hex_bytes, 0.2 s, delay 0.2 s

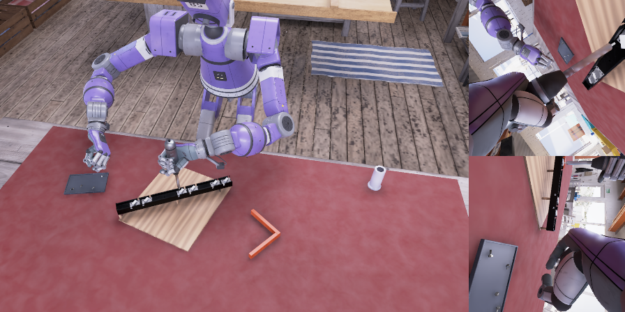R -525 993 950, -51 57 -65, 79 0 -62, 3, tips 17 34 106, 18 60 108, 7 43 75, -10 41 66. L -241 883 828, -64 17 -75, 74 -11 -66, 0, tips 36 -65 102, 20 -36 70, 6 -35 69, -9 -32 65. Base. Camera 1082, 0 70 72, 100 1 0

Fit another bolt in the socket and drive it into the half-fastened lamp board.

7F07CC81DA008E89C4F84800800800800800800800800800800800800800800800800800800FFF800800800800800800800800800800800800800800800
